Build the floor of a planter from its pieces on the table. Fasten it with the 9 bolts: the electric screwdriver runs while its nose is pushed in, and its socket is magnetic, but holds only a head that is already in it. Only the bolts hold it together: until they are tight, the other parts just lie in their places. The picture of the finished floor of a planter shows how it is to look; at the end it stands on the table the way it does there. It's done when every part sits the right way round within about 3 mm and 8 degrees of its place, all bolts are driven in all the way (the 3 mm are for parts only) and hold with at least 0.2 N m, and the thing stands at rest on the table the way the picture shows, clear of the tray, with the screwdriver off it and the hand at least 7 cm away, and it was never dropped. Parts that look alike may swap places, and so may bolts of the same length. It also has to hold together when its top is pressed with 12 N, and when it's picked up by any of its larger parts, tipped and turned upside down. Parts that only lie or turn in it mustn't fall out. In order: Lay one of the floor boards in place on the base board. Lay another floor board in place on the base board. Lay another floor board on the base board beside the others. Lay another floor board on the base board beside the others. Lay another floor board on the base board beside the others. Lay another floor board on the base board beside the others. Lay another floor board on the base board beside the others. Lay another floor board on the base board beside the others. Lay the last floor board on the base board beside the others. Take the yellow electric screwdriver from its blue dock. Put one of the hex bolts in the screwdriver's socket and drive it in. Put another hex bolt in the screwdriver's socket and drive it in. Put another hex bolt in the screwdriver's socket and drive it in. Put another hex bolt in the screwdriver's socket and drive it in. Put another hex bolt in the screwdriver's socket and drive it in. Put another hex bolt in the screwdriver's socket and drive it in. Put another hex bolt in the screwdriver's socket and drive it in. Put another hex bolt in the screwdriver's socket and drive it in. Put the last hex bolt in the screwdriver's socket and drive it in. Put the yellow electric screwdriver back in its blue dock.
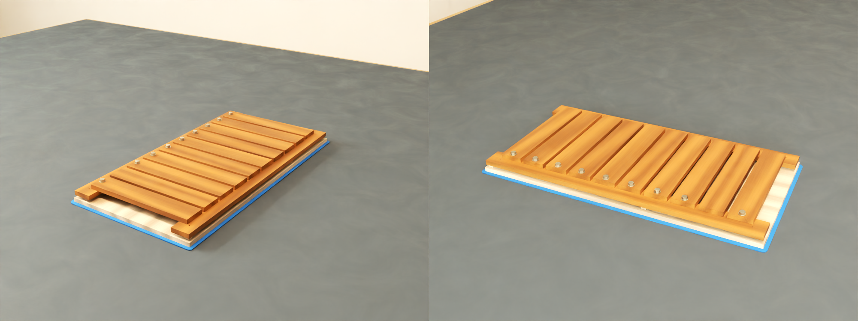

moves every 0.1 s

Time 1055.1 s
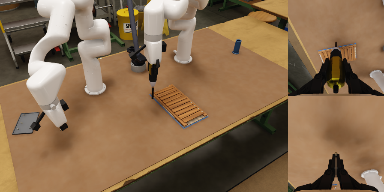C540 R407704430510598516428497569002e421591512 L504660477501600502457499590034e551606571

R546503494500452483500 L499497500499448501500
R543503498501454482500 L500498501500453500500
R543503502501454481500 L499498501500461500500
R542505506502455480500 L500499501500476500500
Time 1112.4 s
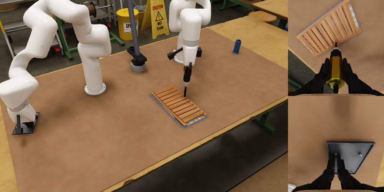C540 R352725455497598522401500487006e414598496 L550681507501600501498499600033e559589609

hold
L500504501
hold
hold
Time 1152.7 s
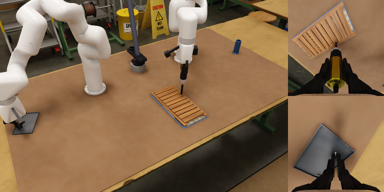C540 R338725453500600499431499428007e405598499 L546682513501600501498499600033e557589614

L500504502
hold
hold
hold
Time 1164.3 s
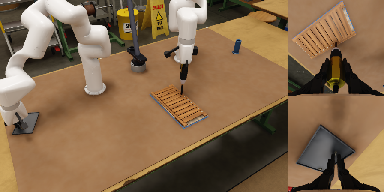C540 R339724452484598515431500427007e412599495 L546682513501600501498499600033e557589614

R499502501
R501501500
R501501500
hold
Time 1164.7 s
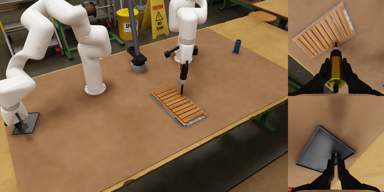C540 R339725452484597515431500428007e412600494 L546682513501600501498499600033e557589614

R500501500
hold
hold
R501500500
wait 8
R500500500500500500493
hold
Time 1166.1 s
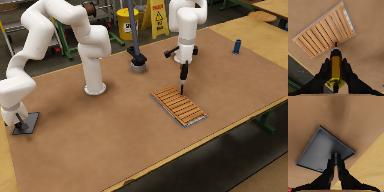C540 R339725452484598515431500428007e412600494 L546682513501600501498499600033e557589614

hold
hold
hold
hold
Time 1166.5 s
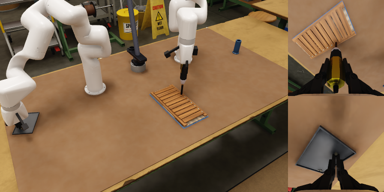C540 R339725452484598515431500428002e412600494 L546682513501600501498499600033e557589614

hold
hold
R500499500
R500496500
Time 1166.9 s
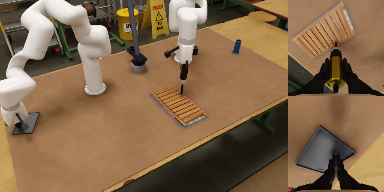C540 R339725452484598515431500428002e412600494 L546682513501600501498499600033e557589614

R501494501
R502497502
R503501502
R502503501
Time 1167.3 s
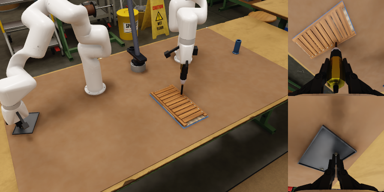C540 R340724453484598515431499428002e412599496 L546682513501600501498499600033e557589614

R500503501
hold
R500501500500500500514
hold
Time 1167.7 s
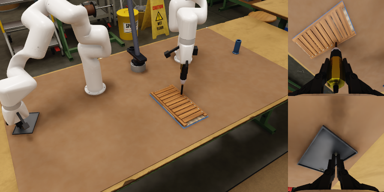C540 R340725453484598515431500428010e412599495 L546682513501600501498499600033e557589614

R500500500499500499504
R499501501495500495500
R499502501491500491500
R499502501489500489500
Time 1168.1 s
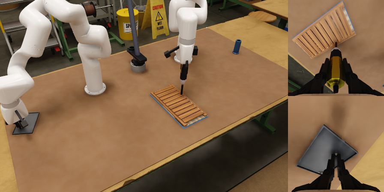C540 R340725453492599507431500427006e409598497 L546682513501600501498499600033e557589614

R500501500490500490500
R499500501494501494500
R501501499
R500501499
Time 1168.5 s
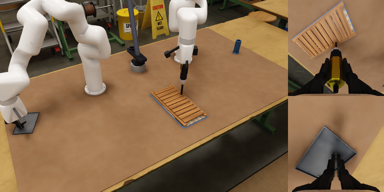C540 R340726453500600500431500428006e405598500 L546682513501600501498499600033e557589614

hold
hold
R500501500
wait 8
R500501500500500500495
hold
hold
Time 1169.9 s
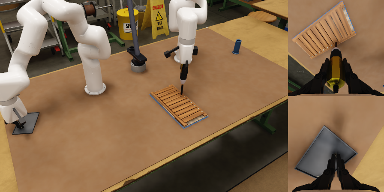C540 R340726453500600500431500428005e405598500 L546682513501600501498499600033e557589614

hold
hold
hold
hold
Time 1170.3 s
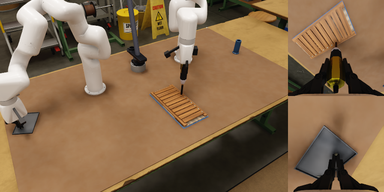C540 R340726453500600500431500428002e405598500 L546682513501600501498499600033e557589614

hold
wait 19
R500496500 L500503502
R499489500 L500500502
R498475500 L500496502
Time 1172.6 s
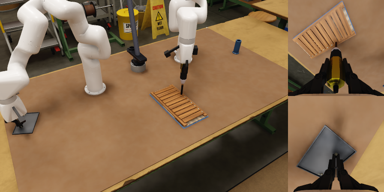C540 R340723453500600500431500428002e405597501 L546682513501600501498499600033e557588614

R499461500 L500493501
R505453498501498499500 L499483500
R515455494504494498500 L497467496
R528463488507489497500 L488463488
